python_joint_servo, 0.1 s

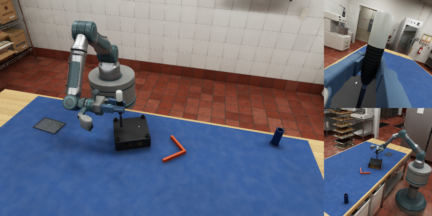R joints -7 46 94 91 89 40, 593 324 211, -10 100 -1, 100 10 0, 26. Torso joints 56. Base. Camera 1429 695 884, -79 -17 -59, -23 97 3
arm.servo_j([-0.129, 0.799, 1.641, 1.596, 1.546, 0.698])
arm.gripper.move(0.026)
torso.move(0.056)
base.move(0.000, 0.000, 0.000)

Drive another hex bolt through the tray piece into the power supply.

arm.servo_j([-0.129, 0.796, 1.643, 1.596, 1.544, 0.701])
arm.gripper.move(0.000)
